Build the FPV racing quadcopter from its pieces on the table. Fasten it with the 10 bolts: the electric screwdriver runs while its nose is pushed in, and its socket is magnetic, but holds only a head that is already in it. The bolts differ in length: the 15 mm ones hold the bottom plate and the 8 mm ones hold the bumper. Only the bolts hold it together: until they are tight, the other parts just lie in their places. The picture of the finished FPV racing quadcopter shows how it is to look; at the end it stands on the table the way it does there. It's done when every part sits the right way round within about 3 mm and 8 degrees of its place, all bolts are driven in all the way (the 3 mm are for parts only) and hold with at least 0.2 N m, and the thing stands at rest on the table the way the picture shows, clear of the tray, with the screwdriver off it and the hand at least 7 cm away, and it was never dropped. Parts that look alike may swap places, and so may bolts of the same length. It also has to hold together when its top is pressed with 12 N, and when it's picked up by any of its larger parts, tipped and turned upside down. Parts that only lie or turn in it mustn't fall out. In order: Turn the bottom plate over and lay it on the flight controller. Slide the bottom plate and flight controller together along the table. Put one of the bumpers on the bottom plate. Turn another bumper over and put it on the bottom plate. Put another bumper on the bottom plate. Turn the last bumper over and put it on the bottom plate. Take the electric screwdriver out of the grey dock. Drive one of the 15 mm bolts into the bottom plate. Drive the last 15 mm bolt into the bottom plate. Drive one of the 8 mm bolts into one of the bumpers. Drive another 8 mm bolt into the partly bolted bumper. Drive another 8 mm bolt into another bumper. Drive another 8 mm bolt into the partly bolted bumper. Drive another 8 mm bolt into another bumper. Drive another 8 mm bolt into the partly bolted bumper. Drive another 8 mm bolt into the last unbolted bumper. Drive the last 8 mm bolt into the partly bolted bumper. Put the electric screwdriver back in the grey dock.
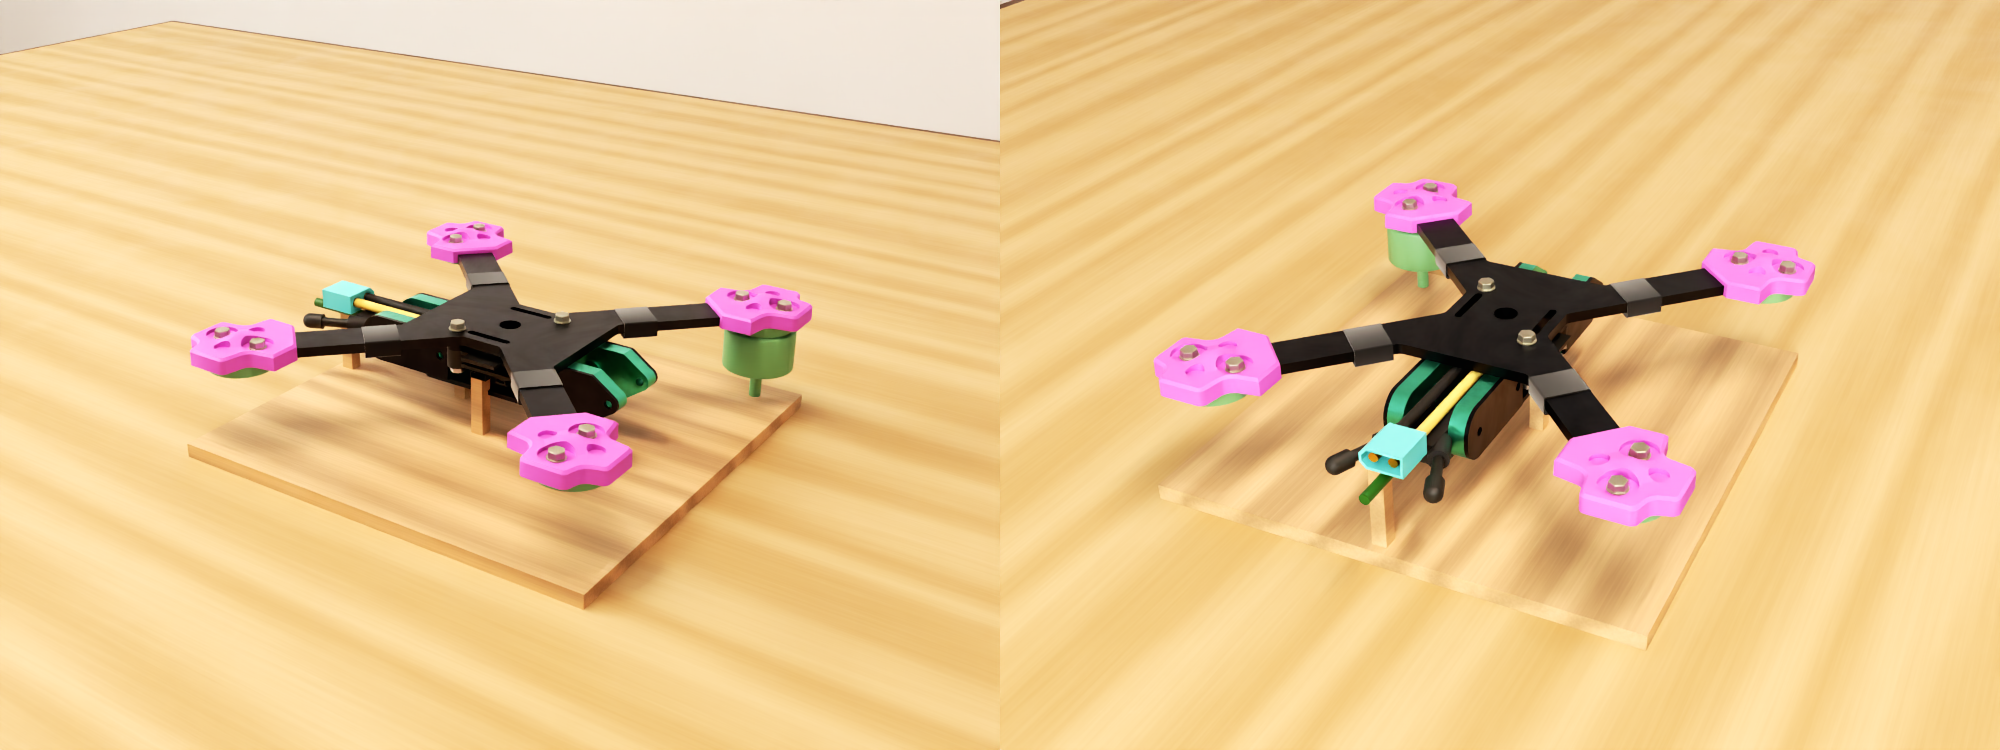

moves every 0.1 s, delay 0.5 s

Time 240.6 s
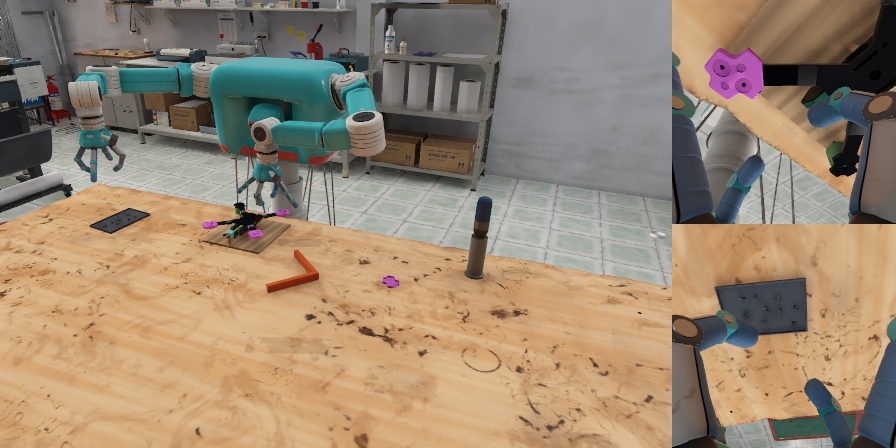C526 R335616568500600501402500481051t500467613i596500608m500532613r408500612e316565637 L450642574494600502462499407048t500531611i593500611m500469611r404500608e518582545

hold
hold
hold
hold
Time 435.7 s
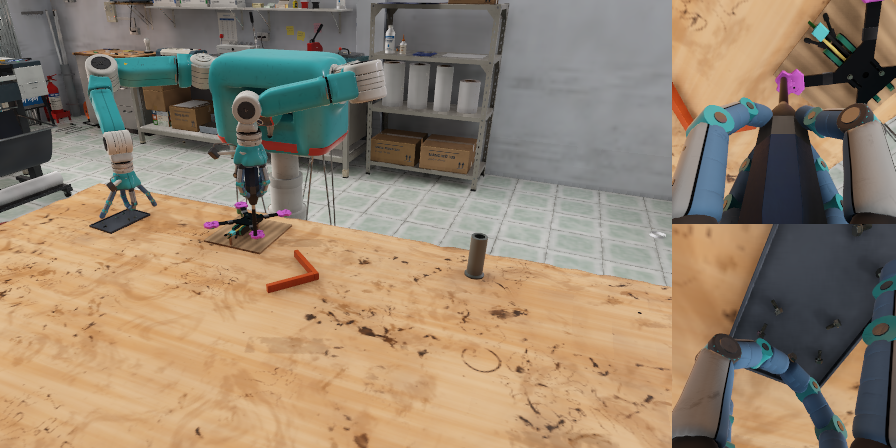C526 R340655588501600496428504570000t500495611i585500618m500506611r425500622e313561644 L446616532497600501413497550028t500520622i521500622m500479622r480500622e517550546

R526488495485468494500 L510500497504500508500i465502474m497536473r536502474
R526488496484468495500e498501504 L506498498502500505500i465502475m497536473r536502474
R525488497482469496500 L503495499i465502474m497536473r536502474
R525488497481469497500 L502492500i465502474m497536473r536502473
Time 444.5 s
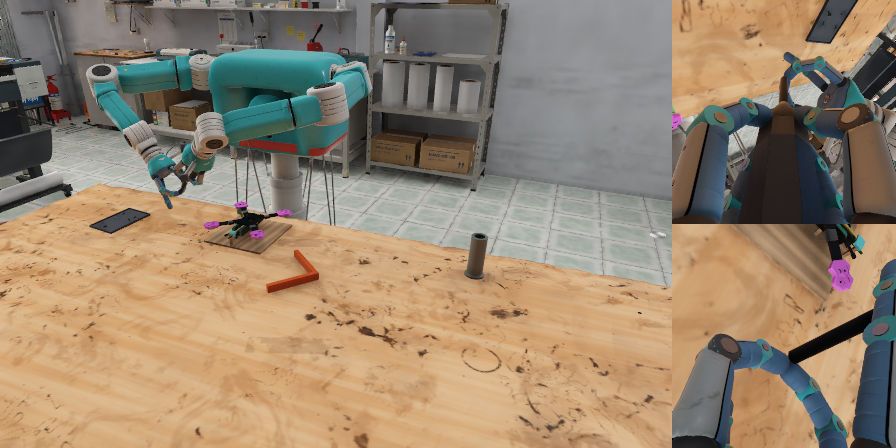C526 R384637575557574464447500415000t500495611i585500618m500506611r425500622e312568646 L400613557452569555416482448027t500520622i521500622m500480622r480500622e495565547

Li465502474m498536473r535502474
Li465502474m498536473r535502474
Li465502474m498536473r535502474
Li465502474m498536473r535502474
Li465502474m498536473r535502474
Li465502474m498536473r535502474
R501499501t500509493m500485488 Li465502474m498536473r535502474
Rt500499500m500499500 Li465502474m498536473r535502474
Rt500498500m500501500 Li465502474m498536473r535502474
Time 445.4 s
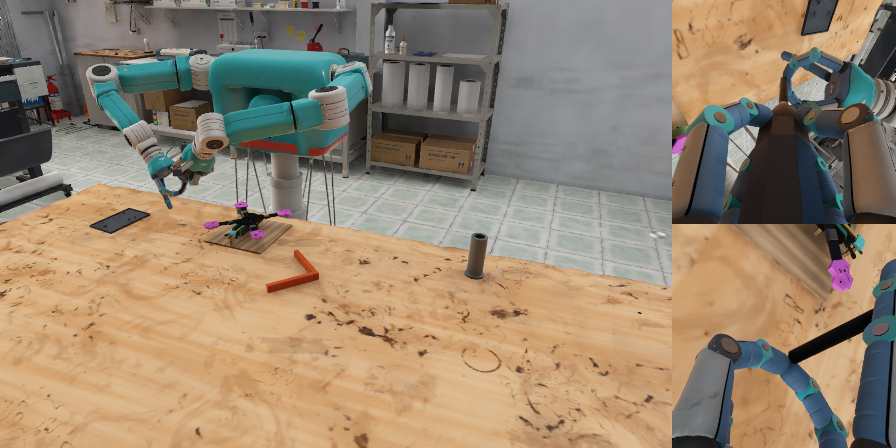C526 R384637575557574464447500415000t500495611i585500618m500506611r425500622e312568646 L400613557451568555414474456027t500520622i521500622m500480622r480500622e495566547

Rt500497500m500503500 Li465502474m498536473r535502474
Rt500496500m500505500 Li465502474m498536473r535502474
Rt500496500m500505500 Li465502474m498536473r535502474
Ri503500498r495500498 Li465502474m498536473r535502474
Rt500498500i505500496r487500493 Li465502474m498536473r535502474
R500499501i507500494r486500492 Li465502474m498536473r535502474
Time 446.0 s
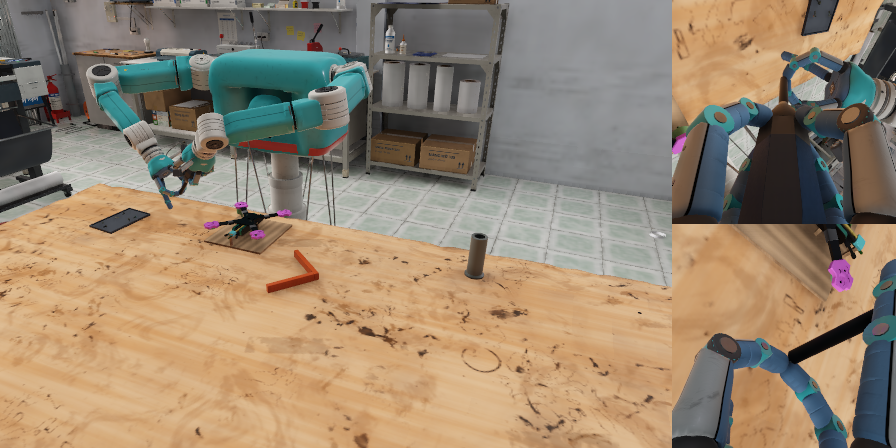C526 R384637575557574464447500415000t500494611i585500618m500506611r425500622e312568646 L400613557452568554414474456027t500520622i521500622m500480622r480500622e495566547

R500500502i507500495r487500492 Li465502474m498536473r535502474
R498501503r490500493 Li465502474m498536473r535502474
R496504505r493500494 Li465502474m498536473r535502474
R496505506 Li465502474m498536473r535502474
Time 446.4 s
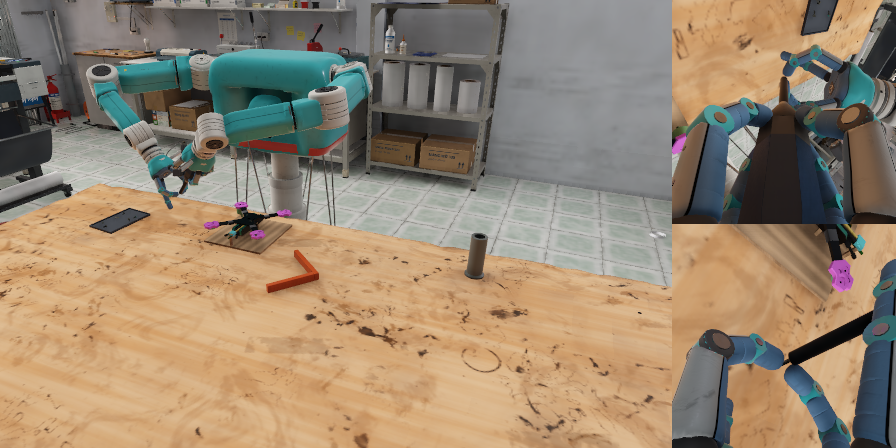C526 R384637575557574464447500415007t500490611i585500617m500510611r424500621e312568646 L400613557451568555414474456027t500520622i521500622m500480622r480500622e495566547

R497504506i503500497r498500498 Li465502474m498536473r535502474
R498501504i503500497r497500497 Li465502474m498536473r535502474
Ri505500495 Li465502474m498536473r535502474
Ri506500494 Li465502474m498536473r535502474
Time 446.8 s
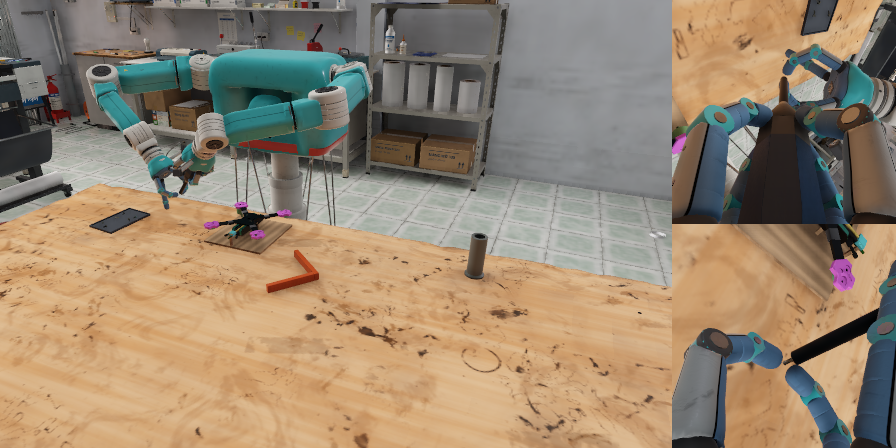C526 R384638576557574464447500415009t500489611i590500614m500511611r408500612e312568646 L400613557451568555414474456027t500520622i521500622m500480622r480500622e495566547

Li465502474m498536473r535502474
Li465502474m498536473r535502474
Ri503500497 Li465502474m498536473r535502474
Ri503500497 Li465502474m498536473r535502474
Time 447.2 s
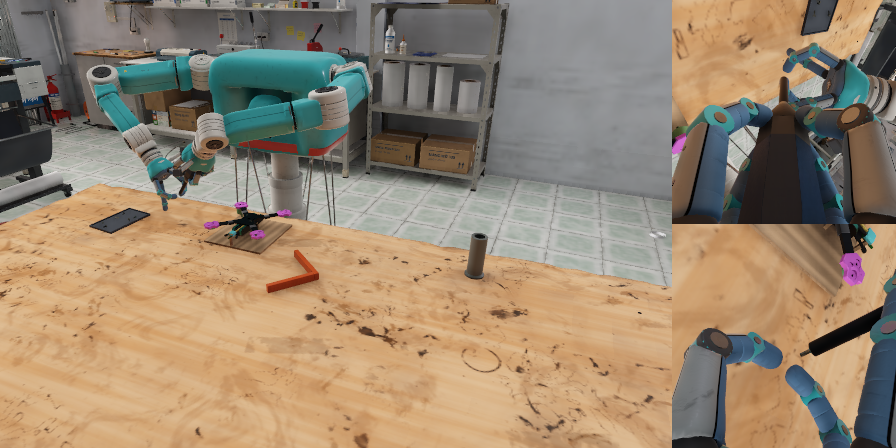C526 R382640578557574464447500415009t500489611i591500613m500511611r407500611e311569648 L400613557451568555414474456027t500520622i521500622m500480622r480500622e495566547

Li465502474m498536473r535502474
Li465502474m498536473r535502474
Li465502474m498536473r535502474
Li465502474m498536473r535502474
Li465502474m498536473r535502474
Li465502474m498536473r535502474
Li465502474m498536473r535502474
Li465502474m498536473r535502474
Li465502474m498536473r535502474
Li465502474m498536473r535502474
Li465502474m498536473r535502474
Li465502474m498536473r535502474
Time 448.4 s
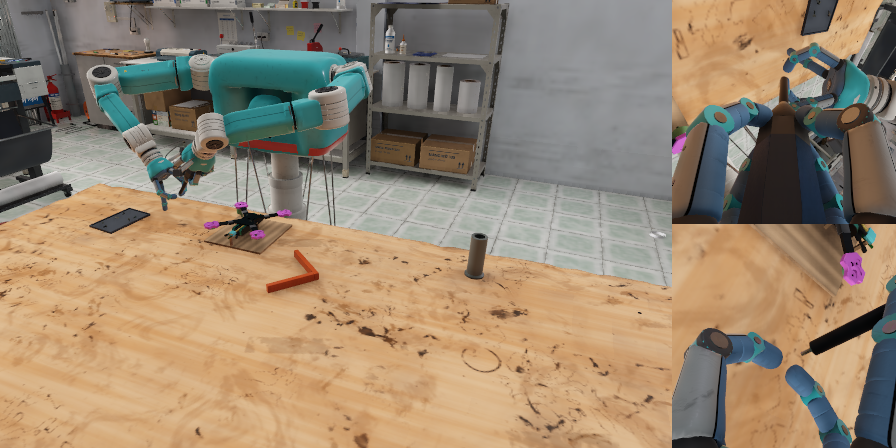C526 R382640577557574464447500415009t500489611i593500612m500511611r407500611e311569648 L400613557451568555414474456027t500520622i521500622m500480622r480500622e495566547

Li465502474m498536473r535502474
Li465502474m498536473r535502474
Li465502474m498536473r535502474
Li465502474m498536473r535502474
Li465502474m498536473r535502474
Li465502474m498536473r535502474
Li465502474m498536473r535502474
Li465502474m498536473r535502474
Li465502474m498536473r535502474
Li465502474m498536473r535502474
Li465502474m498536473r535502474
Li465502474m498536473r535502474
Li465502474m498536473r535502474
Li465502474m498536473r535502474
L500497499i465502474m498536473r535502474
L499496495i465502474m498536473r535502474
R498500502501501500500t500501500i502500498m500499500r498500498 L501493490498502500500i465502474m498536473r535502474
R494502504503503500500 L506490485494504500500i465502474m498536473r535502474
R487503506507508500500i502500498 L515487483489506499500i465502474m498536473r535502474
R481503506513514500500i502500498r498500498 L526486485485509498500i465502474m498536473r535502474e514475497
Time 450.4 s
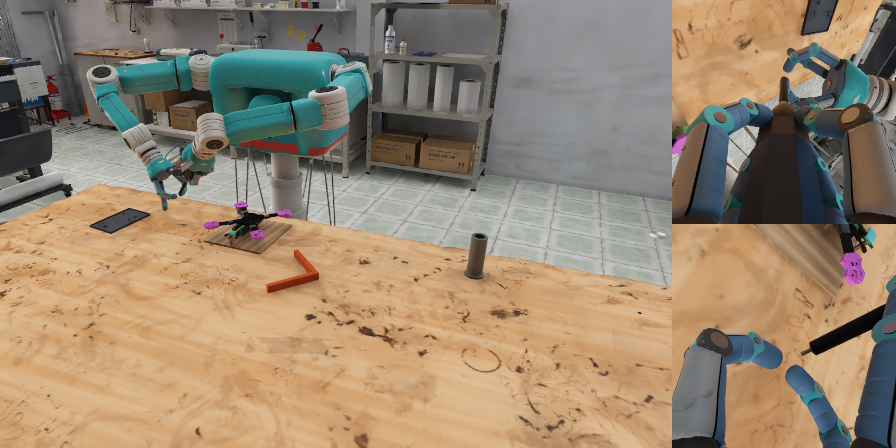C526 R382640577557574464447500415009t500489611i593500612m500511611r407500611e311569648 L400613557451568555414474456027t500520622i521500622m500480622r480500622e495566547

R477501505517519500500i502500498r498500498 L533485488482513498500i465502474m498536473r535502474
R474500505520523501500r496500496 L535485489480515497500i465502474m498536473r535502474
R472499504520526502500 L535486489480516496500i465502474m498536473r535502474
R472498502519527502500i504500497 L535487490481516495500i465502474m498536473r535502474
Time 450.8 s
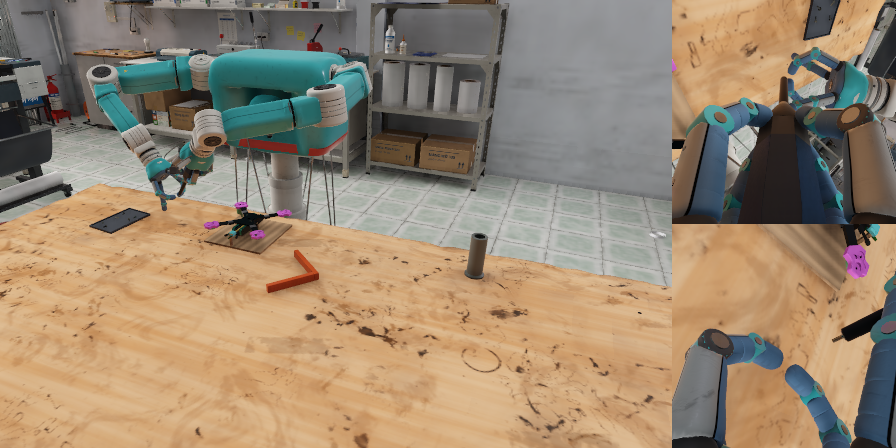C526 R379641579555576465442505419007t500490611i592500613m500511611r408500612e311568650 L403610551455573551412471463027t500520622i521500622m500480622r480500622e495563547

R472499503519528502500 L535490491482516494500i465502474m498536473r535502474
R473498503518529503500 L534491491483517494500i465502474m498536473r535502474
R473498503516529504500i503500497 L534494491483518493500i465502474m498536473r535502474
R473498503515530505500i503500497 L534498491484518492500i465502474m498536473r535502474
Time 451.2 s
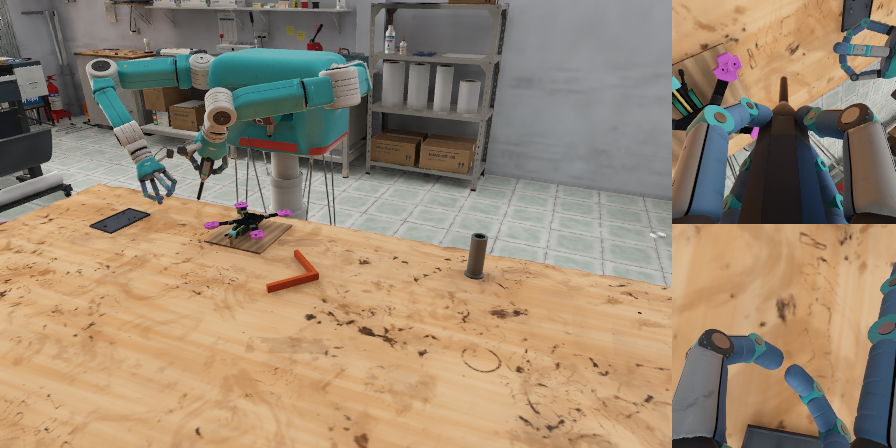C526 R368642580543585471419523446007t500490611i590500614m500510611r408500612e310563651 L417605545468587536405469491027t500520622i521500622m500480622r480500622e504551546

R473499503514531506500i503500497 L531504493486517491500i465502474m498536473r535502474
R473500502512531506500i502500498e503491493 L528511493488515491500i465502474m498536473r535502474e509493503
R473503502511531506500 L522515495491512493500i465502474m498536473r535502474
R473504502510531507500 L514516498494508496500i465502474m498536474r535502474
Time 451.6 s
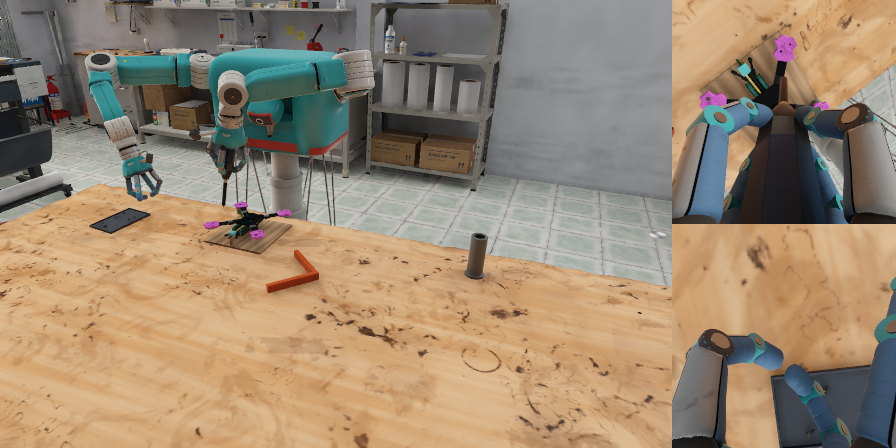C526 R355642582529593480404528491007t500490611i594500611m500510611r408500612e310559650 L433603540483597518405479523027t500520622i521500622m500480622r480500622e512543547

R474509502509530508500i502500498 L507513500497505498500i465502474m498536474r535502474
R476516503507527508500i504500496 L504508501i465502474m498536474r535502474
R482519503505521506500 L501502501i465502474m498536473r535502474
R488517503503514504500 Li465502474m498536473r535502474
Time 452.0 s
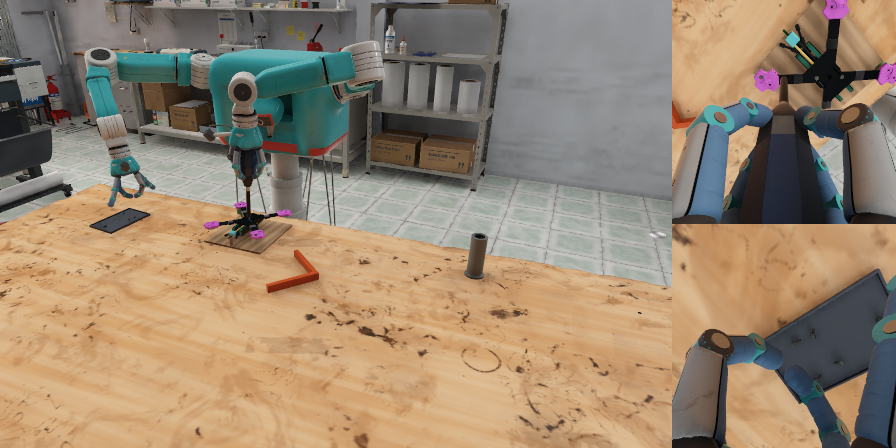C526 R344643582515598487408519534007t500490611i593500612m500510611r408500612e311556648 L444607537497600503410495544027t500520622i521500622m500480622r480500622e515540548

R494511502501507503500 Li465502474m498536474r535502474
Li465502474m498536474r535502474
R500499501 Li465502474m498536474r535502474
R501499501500500500500 Li465502474m498536474r535502474
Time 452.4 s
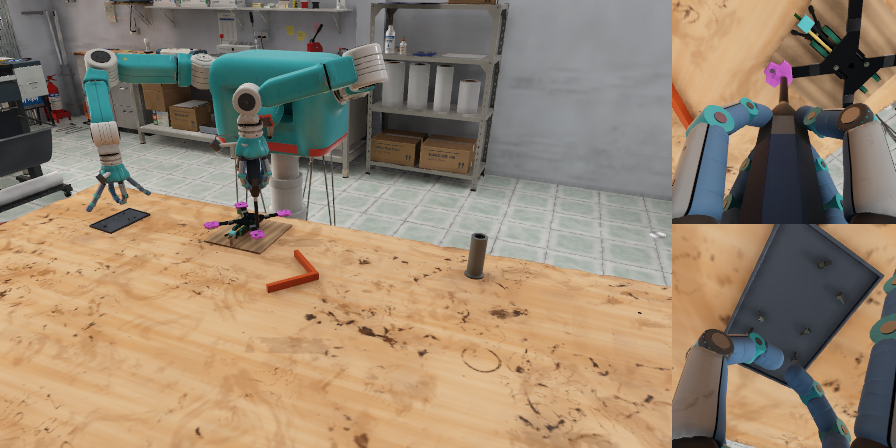C526 R333649583501600496429503571007t500490611i592500613m500510611r408500612e313557645 L447613537500600500413500550027t500520622i521500622m500480622r480500622e517542548

Li465502474m498536474r535502474
L501498501i465502474m498536474r535502474
Li465502474m498536474r535502474
Li465502474m498536474r535502474
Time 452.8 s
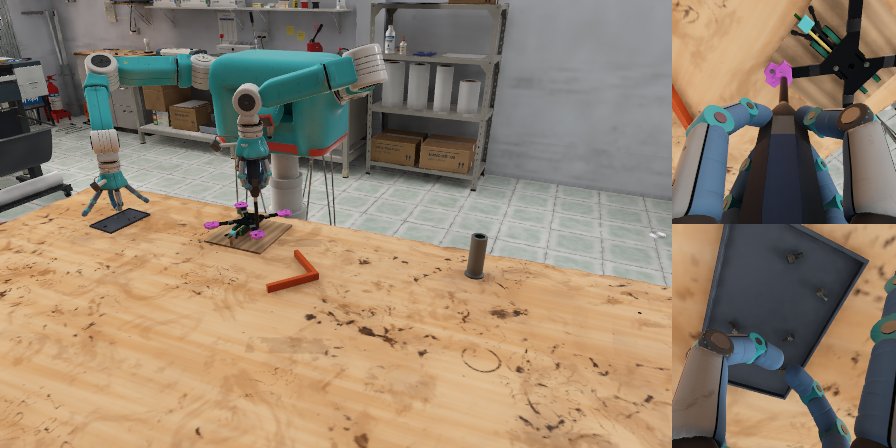C526 R331653584497600498436500577007t500490611i592500612m500510611r408500612e313559643 L447613537499600500413500550027t500520622i521500622m500480622r480500622e517542548

Li465502474m498536474r535502474
R500498501 Li465502474m498536474r535502474
Li465502474m498536474r535502474
Li465502474m498536474r535502474
Li465502474m498536474r535502474
Li465502474m498536474r535502474
Li465502474m498536474r535502474
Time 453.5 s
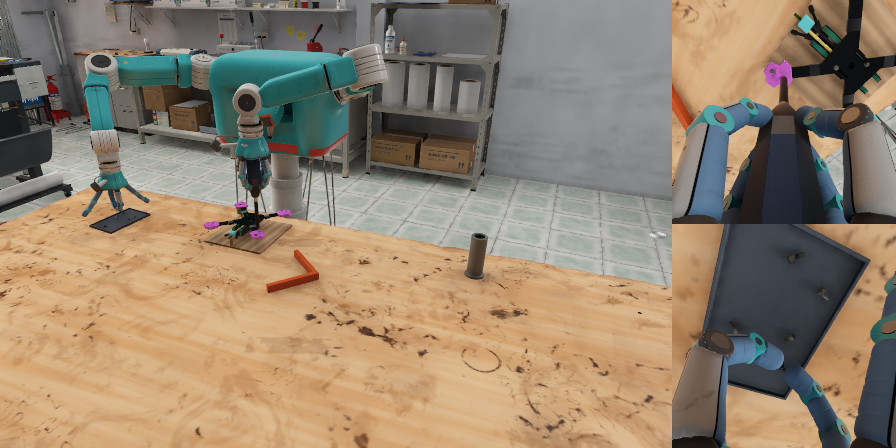C526 R331653584497600498436500577007t500490611i592500612m500510611r408500612e314559642 L447613537499600500413500550027t500520622i521500622m500480622r480500622e517542547

Li465502474m498536474r535502474
Li465502474m498536474r535502474
Li465502474m498536474r535502474
Li465502474m498536474r535502474
Li465502474m498536474r535502474
Li465502474m498536474r535502474
Li465502474m498536474r535502474
Li465502474m498536474r535502474
Li465502474m498536474r535502474
Li465502474m498536474r535502474
Li465502474m498536474r535502474
Li465502474m498536474r535502474
Li465502474m498536474r535502474
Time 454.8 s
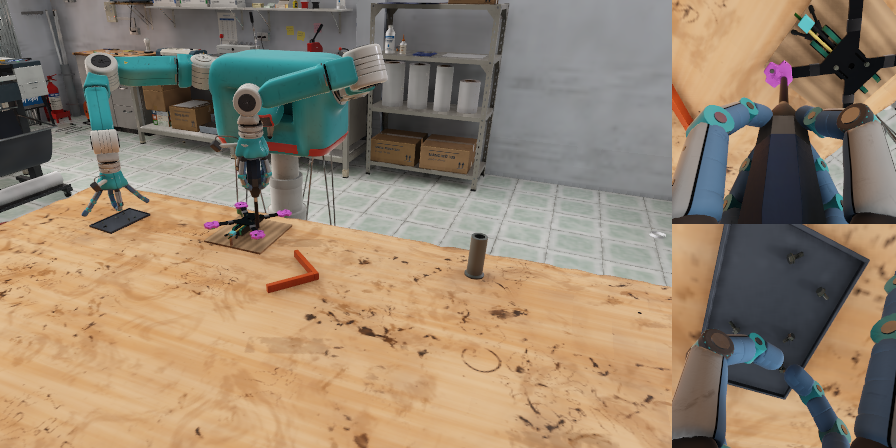C526 R331653584497600498436500577007t500490611i592500612m500510611r408500612e313559643 L447613537499600500413500550027t500520622i521500622m500480622r480500622e517542548

Li465502474m498536474r535502474
Li465502474m498536474r535502474
Li465502474m498536474r535502474
Li465502474m498536474r535502474
Li465502474m498536474r535502474
Li465502474m498536474r535502474
Li465502474m498536474r535502474
Li465502474m498536474r535502474
L501498501499500499500i465502474m498536474r535502474
Li465502474m498536474r535502474
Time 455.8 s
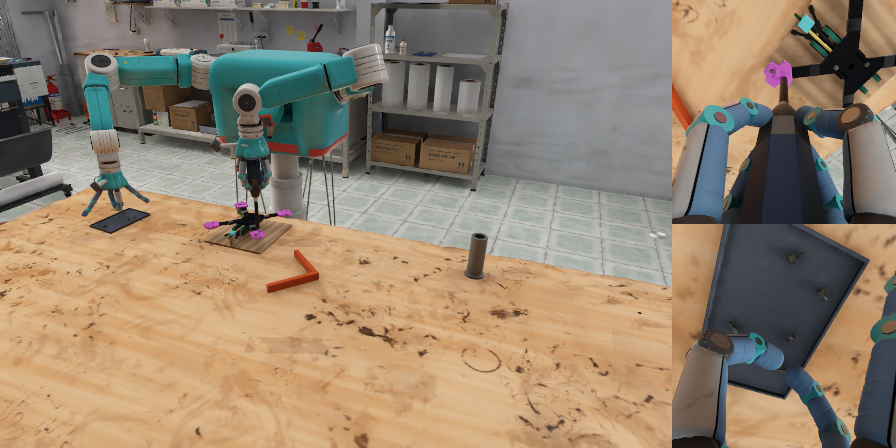C526 R331653584497600498436500577007t500490611i592500612m500510611r408500612e313559643 L447613537499600500413500550027t500520622i521500622m500480622r480500622e517542547

L502497501i465502474m498536474r535502474
Li465502474m498536474r535502474
Li465502474m498536474r535502474
Li465502474m498536474r535502474
Li465502474m498536474r535502474
Li465502474m498536474r535502474
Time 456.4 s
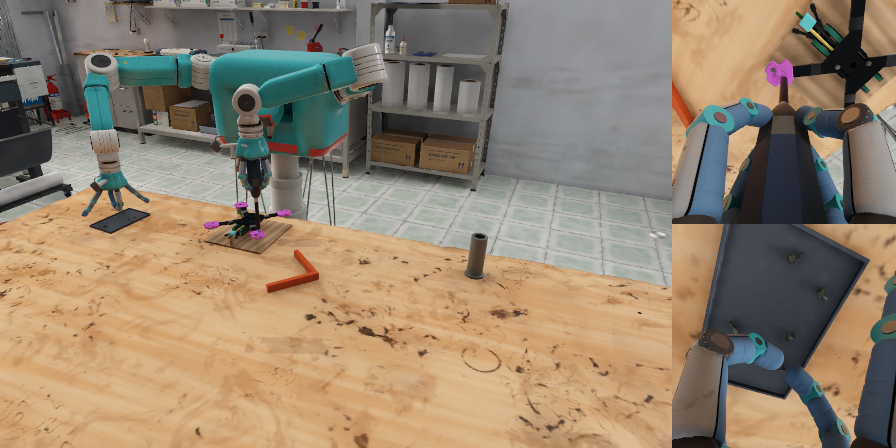C526 R331653584497600498436500577007t500490611i592500612m500510611r408500612e313559643 L447613537500600499413501550027t500520622i521500622m500480622r480500622e517542548

Li465502474m498536474r535502474
Li465502474m498536474r535502474
Li465502474m498536474r535502474
Li465502474m498536474r535502474
Li465502474m498536474r535502474
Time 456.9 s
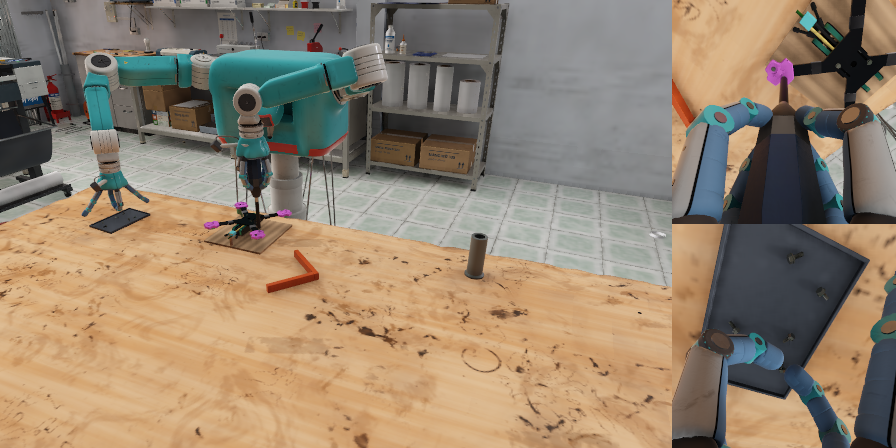C526 R331653584497600498436500577007t500490611i592500612m500510611r408500612e313559643 L447613536500600499413501550027t500520622i521500622m500480622r480500622e517542548

Li465502474m498536474r535502474
Li465502474m498536474r535502474
Li465502474m498536474r535502474
Li465502474m498536474r535502474
Li465502474m498536474r535502474
Li465502474m498536474r535502474
Li465502474m498536474r535502474
R500500501 L501500501i465502474m498536474r535502474
R500504501 L501503501i465502474m498536474r535502474
R499508500500501500500 L501504501i465502474m498536474r535502474
R499511500 Li465502474m498536474r535502474
R499512500 Li465502474m498536474r535502474
R499510501 Li465502474m498536474r535502474
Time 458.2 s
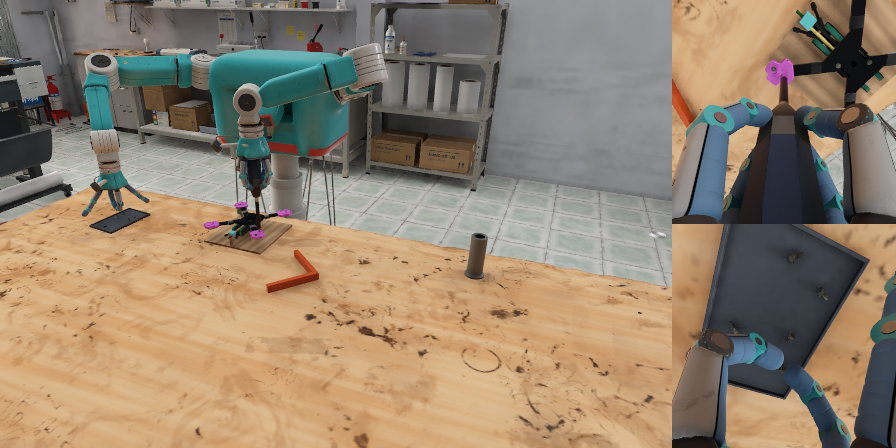C526 R331653584497600498436500577007t500490611i592500612m500510611r408500612e313559643 L447613536500600499413501550027t500520622i521500622m500480622r480500622e517542548

R500507501 Li465502474m498536474r535502474
R500504501 Li465502474m498536474r535502474
R501502501 Li465502474m498536474r535502474
Rr496500496 Li465502474m498536474r535502474
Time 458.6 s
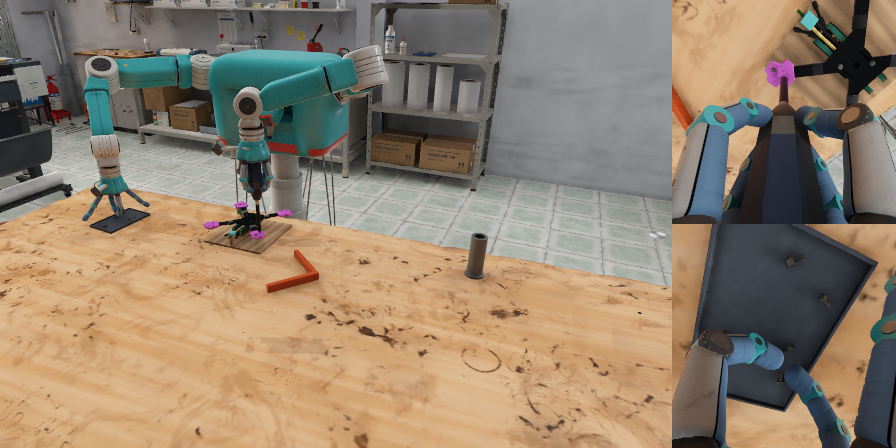C526 R330657584497600498437500578007t500490611i592500612m500510611r408500612e314562642 L448615536500600499413501550027t500520622i521500622m500480622r480500622e517543547

Li465502474m498536474r535502474
Rr495500495 Li465502474m498536474r535502474
R500500501 Li465502474m498536474r535502474
Rr495500495 Li465502474m498536474r535502474
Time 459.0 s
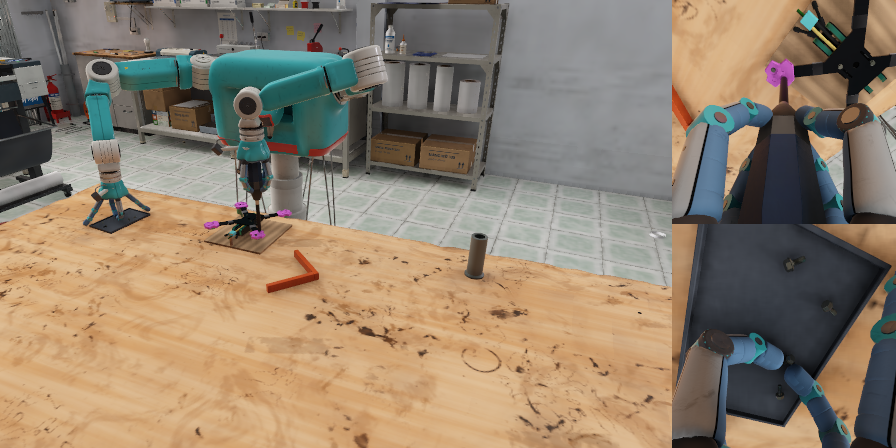C526 R330660584497600498437500578007t500490611i592500612m500510611r407500612e314564641 L448615537500600499413501550027t500520622i521500622m500480622r480500622e517543547

Rr496500496 Li465502474m498536474r535502474
Rr498500498 L500499501i465502474m498536474r535502474
Rt500504500m500495500r497500498 L500501501i465502474m498536474r535502474
L500501501i465502474m498536474r535502474
Rt500505500 L500502501i465502474m498536474r535502474
R501500500t500505500m500495500 L500504501i465502474m498536474r535502474
Rt500501500i504500497m500498499r501500500 L500504500i465502474m498536474r535502474
Rt500501499i502500498m500497498r504500503 L501505500i465502474m498536474r535502474
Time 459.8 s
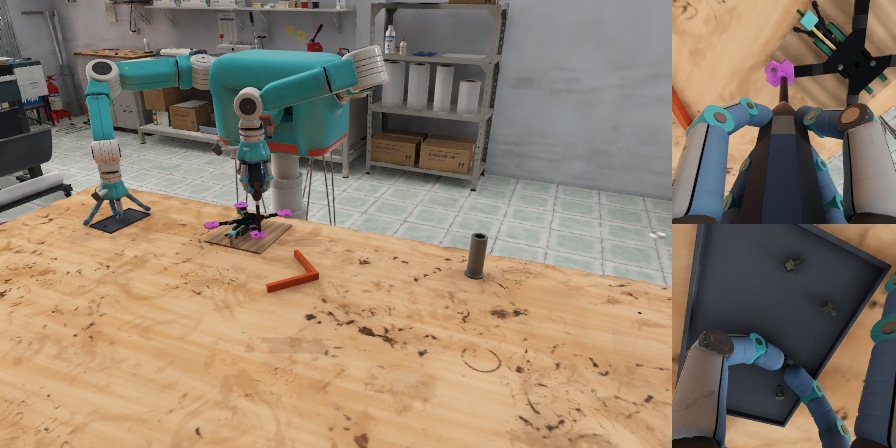C526 R330660584497600498437499578006t500491611i592500612m500510611r406500611e314564641 L448616537500600499413501550027t500520622i521500622m500480622r480500622e517543547

Ri500500499r505500504 L501506501i465502474m498536474r535502474
Ri498500502r503500503 Li465502474m498536474r535502474
Ri495500504r503500503 Li465502474m498536474r535502474
Rr505500504 L501504500501500499500i465502474m498536474r535502474
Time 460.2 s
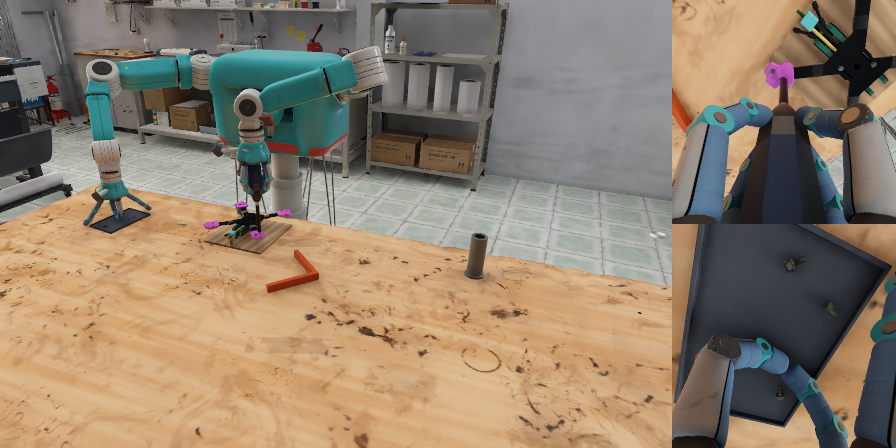C526 R330660583497600498437500578000t500495611i593500612m500506611r404500609e314564640 L447616537500600499413501550027t500520622i521500622m500480622r480500622e516544547

Ri498500501 Li465502474m498536474r535502474
Rr504500503 Li465502474m498536474r535502474
Li465502474m498536474r535502474
Rt500501499m500496498 Li465502474m498536474r535502474
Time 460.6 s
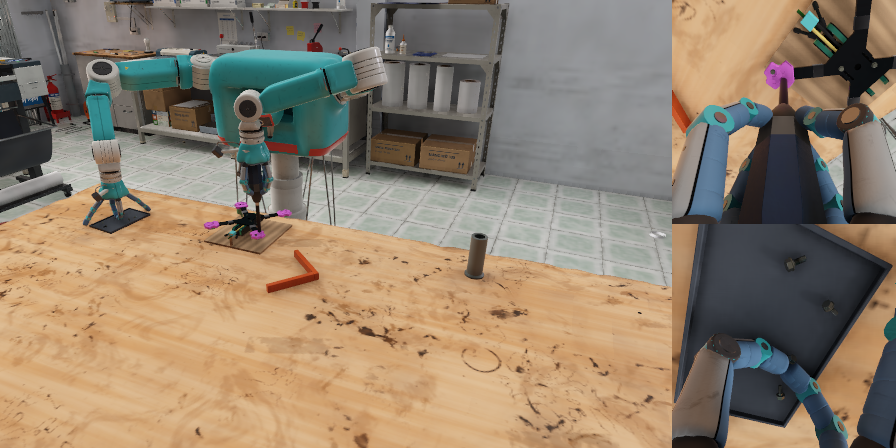C526 R330660584497600498437500578000t500495611i593500612m500506611r407500611e314564640 L448617537500600499413501549027t500520622i521500622m500480622r480500622e516544547

R500497500t500502498m500495496 Li465502474m498536474r535502474
R500494500t500503498e500494500 Li465502474m498536474r535502474
R500490500m500494496 L501503501i465502474m498536474r535502474
R501486500t500504497r503500502 Li465502474m498536474r535502474
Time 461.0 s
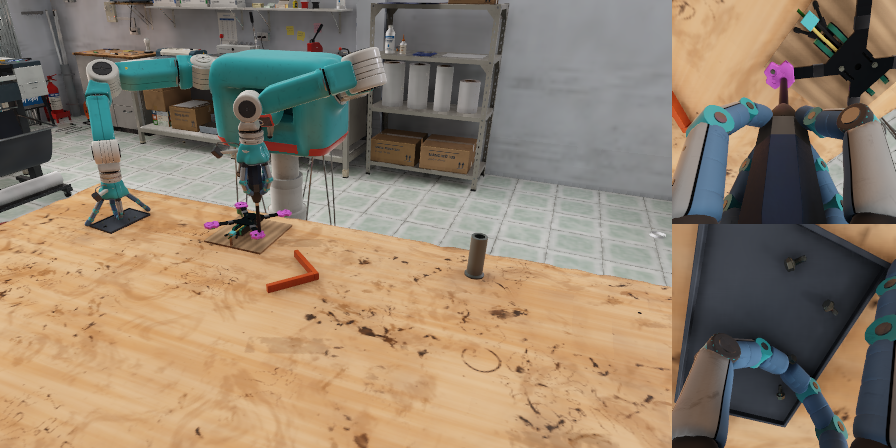C526 R330660584497600498437500578000t500495611i588500615m500506611r408500612e314564640 L447617536501600499413501549027t500520622i521500622m500480622r480500622e516544547

R501487500t500505497i503500498m500493495 Li465502474m498536474r535502474
R500490501t500505496m500492494r503500502 Li465502474m498536474r535502474
Rt500506496i502500498m500491493r504500502 Li465502474m498536474r535502474
Rt500506495m500490492r504500502 Li465502474m498536474r535502474
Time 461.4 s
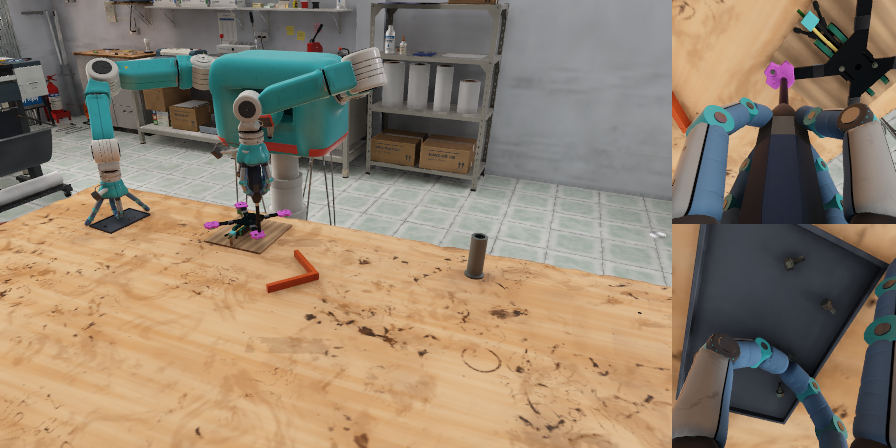C526 R330659584497600498437500578000t500494611i587500616m500506611r411500614e314562641 L447617536501600499413501549027t500520622i521500622m500480622r480500622e516544547

Rt500507495i499500501m500489492r504500503 Li465502474m498536474r535502474
Rt500507494i495500503m500488490r504500502 Li465502474m498536474r535502474
Rt500508494m500487490r504500502 Li465502474m498536474r535502474
Rt500508493i496500503m500487489 Li465502474m498536474r535502474
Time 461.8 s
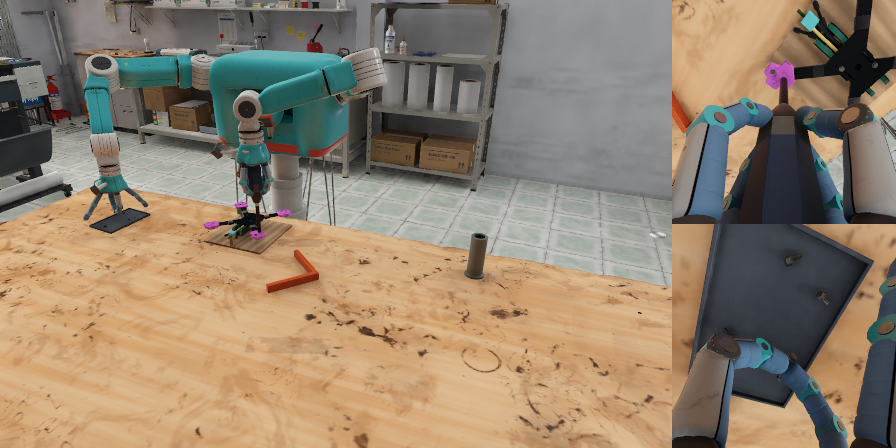C526 R330655584497600498437500578000t500495611i589500615m500506611r414500616e314560642 L447617536501600499413501549027t500520622i521500622m500480622r480500622e516544547

Rt500509493i495500503m500486488r503500502 Li465502474m498536474r535502474
Rr503500502 Li465502474m498536474r535502474
Ri498500501r504500502 Li465502474m498536474r535502474
Ri498500501 Li465502474m498536474r535502474
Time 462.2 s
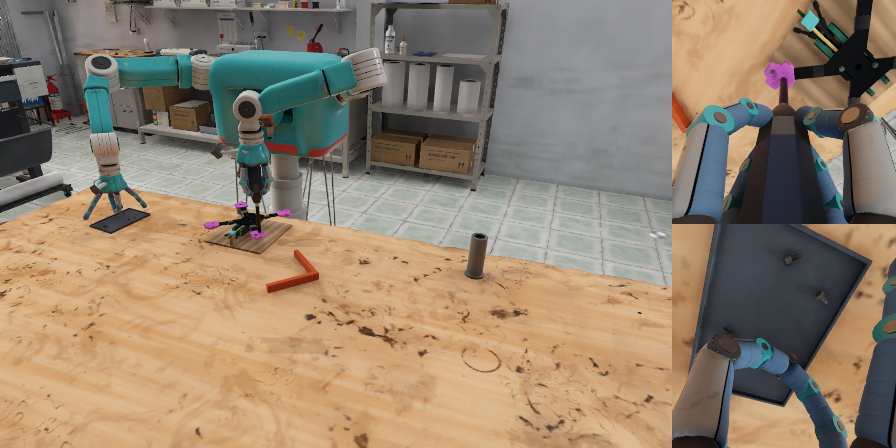C526 R330655584497600498437500578000t500495611i587500616m500506611r418500619e314560642 L447617536501600499413501549027t500520622i521500622m500480622r480500622e516544547

Ri498500501 Li465502474m498536474r535502474
Rt500509492 Li465502474m498536474r535502474
Li465502474m498536474r535502474
Ri498500501 Li465502474m498536474r535502474
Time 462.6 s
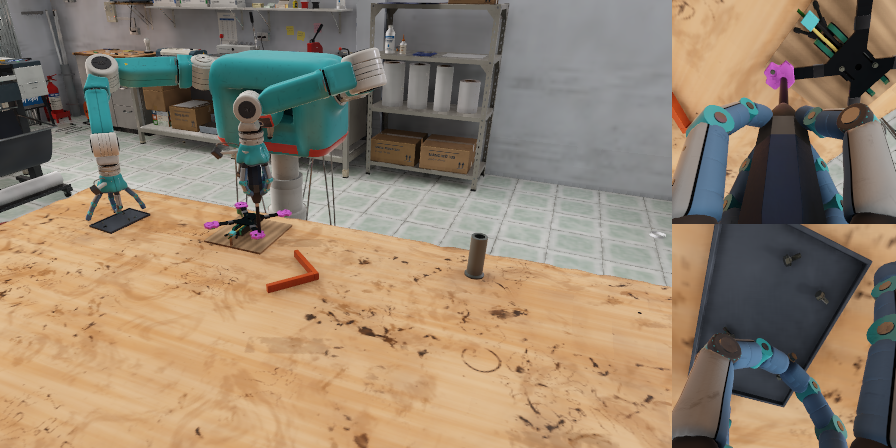C526 R330655584497600498437500578000t500495611i581500620m500506611r422500621e314560642 L447617536501600499413501549027t500520622i521500622m500480622r480500622e516544547

Li465502474m498536474r535502474
Li465502474m498536474r535502474
Li465502474m498536474r535502474
Li465502474m498536474r535502474
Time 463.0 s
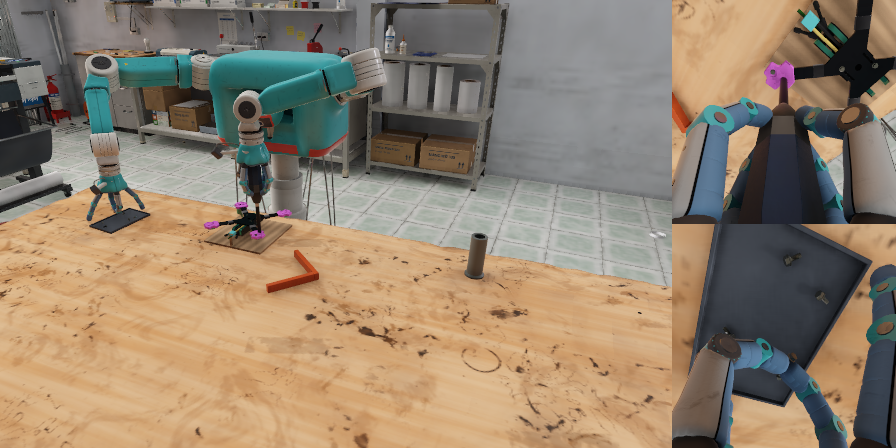C526 R330655584497600498437500578000t500495611i579500621m500506611r424500622e314560642 L447617536501600499413501549027t500520622i521500622m500480622r480500622e516545547

Ri499500500 Li465502474m498536474r535502474
Li465502474m498536474r535502474
Ri499500500 Li465502474m498536474r535502474
Ri498500501 Li465502474m498536474r535502474
